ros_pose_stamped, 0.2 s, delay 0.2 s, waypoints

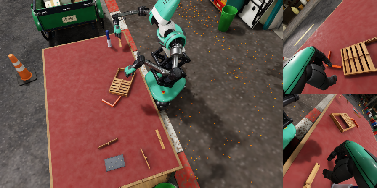R 450 -331 114, 2 3 -100, 11 99 3, 14, tips 15 26 124, 16 67 126, 6 44 74, -10 40 66, -22 39 59. L 541 349 262, 0 -1 -100, -96 26 0, 14, tips 15 -26 124, 15 -67 126, 6 -43 75, -10 -40 66, -21 -39 59. Base. Camera 786 1423 1579, -17 -54 -83, -94 33 -2
right_pose: {position: {x: 0.4505, y: -0.3307, z: 0.1140}, orientation: {x: 0.055, y: 0.998, z: 0.016, w: 0.007}}
right_gripper: {position: 0.0141}
right_thumb: {thumb_x: 0.0150, thumb_y: 0.0263, thumb_z: 0.1242}
right_index: {index_x: 0.0156, index_y: 0.0667, index_z: 0.1256}
right_middle: {middle_x: 0.0064, middle_y: 0.0440, middle_z: 0.0739}
right_ring: {ring_x: -0.0097, ring_y: 0.0404, ring_z: 0.0660}
right_little: {little_x: -0.0215, little_y: 0.0393, little_z: 0.0592}
left_pose: {position: {x: 0.5412, y: 0.3493, z: 0.2618}, orientation: {x: 0.607, y: -0.795, z: 0.003, w: 0.002}}
left_gripper: {position: 0.0142}
left_thumb: {thumb_x: 0.0153, thumb_y: -0.0260, thumb_z: 0.1239}
left_index: {index_x: 0.0153, index_y: -0.0670, index_z: 0.1256}
left_middle: {middle_x: 0.0065, middle_y: -0.0434, middle_z: 0.0745}
left_ring: {ring_x: -0.0099, ring_y: -0.0399, ring_z: 0.0661}
left_little: {little_x: -0.0210, little_y: -0.0388, little_z: 0.0592}
base: {forward: 0.0000, left: 0.0000, turn_left: 0.000}

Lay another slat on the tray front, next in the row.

right_pose: {position: {x: 0.4506, y: -0.3301, z: 0.1143}, orientation: {x: 0.055, y: 0.998, z: 0.015, w: 0.007}}
right_gripper: {position: 0.0142}
right_thumb: {thumb_x: 0.0149, thumb_y: 0.0264, thumb_z: 0.1242}
right_index: {index_x: 0.0154, index_y: 0.0670, index_z: 0.1256}
right_middle: {middle_x: 0.0063, middle_y: 0.0440, middle_z: 0.0734}
right_ring: {ring_x: -0.0097, ring_y: 0.0404, ring_z: 0.0661}
right_little: {little_x: -0.0214, little_y: 0.0391, little_z: 0.0586}
left_pose: {position: {x: 0.5420, y: 0.3504, z: 0.2613}, orientation: {x: 0.607, y: -0.795, z: 0.004, w: 0.000}}
left_thumb: {thumb_x: 0.0154, thumb_y: -0.0258, thumb_z: 0.1239}
left_index: {index_x: 0.0155, index_y: -0.0668, index_z: 0.1250}
left_middle: {middle_x: 0.0065, middle_y: -0.0433, middle_z: 0.0745}
left_ring: {ring_x: -0.0099, ring_y: -0.0400, ring_z: 0.0656}
left_little: {little_x: -0.0209, little_y: -0.0387, little_z: 0.0592}
base: {forward: -0.0017, left: 0.0019, turn_left: -0.036}
